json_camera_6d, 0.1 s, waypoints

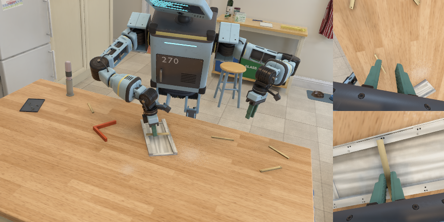R -60 110 1587, 12 85 52, 20 49 -85, 11. L 398 21 1502, -23 88 42, -67 18 -73, 30. Base. Camera 1665, 8 -87 -48
{"right": {"position": [-0.060, 0.110, 1.587], "rotation": [0.973, -0.204, 0.107, 0.196, 0.491, -0.848], "gripper": 0.011}, "left": {"position": [0.398, 0.021, 1.502], "rotation": [0.711, 0.446, -0.543, -0.665, 0.177, -0.725], "gripper": 0.030}, "base": [0.000, 0.000, 0.000]}

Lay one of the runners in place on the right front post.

{"right": {"position": [-0.060, 0.117, 1.591], "rotation": [0.973, -0.204, 0.107, 0.196, 0.491, -0.848], "gripper": 0.000}, "left": {"position": [0.398, 0.021, 1.502], "rotation": [0.712, 0.448, -0.542, -0.663, 0.172, -0.729], "gripper": 0.030}, "base": [0.000, 0.000, 0.000]}
